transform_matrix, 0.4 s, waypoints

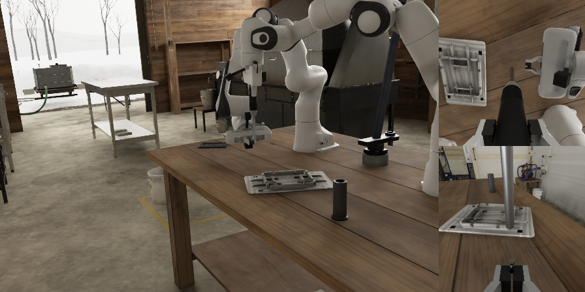R 410 -291 105, 32 93 -18, 95 -33 0, 2. L 423 -241 319, 4 0 -100, -34 -94 -1, 32. Camera 1281 1202 523, -42 -87 -24, -89 45 -6
right matrix: 0.064 0.945 0.320 0.410 0.173 -0.327 0.929 -0.291 0.983 -0.004 -0.185 0.105; gripper: 0.002
left matrix: 0.939 -0.342 0.036 0.423 -0.342 -0.940 -0.005 -0.241 0.036 -0.008 -0.999 0.319; gripper: 0.032

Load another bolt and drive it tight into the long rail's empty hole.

right matrix: 0.040 0.944 0.328 0.420 0.129 -0.330 0.935 -0.252 0.991 0.004 -0.135 0.103; gripper: 0.001
left matrix: 0.941 -0.338 0.029 0.422 -0.338 -0.941 0.000 -0.240 0.027 -0.010 -1.000 0.320; gripper: 0.000
